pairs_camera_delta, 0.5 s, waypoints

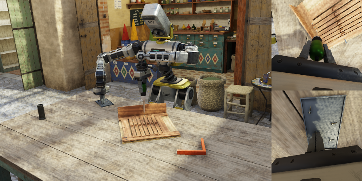R -244 89 1947, 6 95 31, 81 -23 55, 2. L 44 -6 1596, 6 95 30, -60 27 -75, 36. Base. Camera 677, -6 -95 -30

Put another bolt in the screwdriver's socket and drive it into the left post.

R: position x=-38 y=-19 z=-11 rotation rx=+1.9 ry=-19.1 rz=-3.0 grip=-1 | L: position x=-9 y=-62 z=-12 rotation rx=+0.3 ry=-0.1 rz=+0.4 grip=-10 | base forward=+0 left=+0 turn_left=+0.0
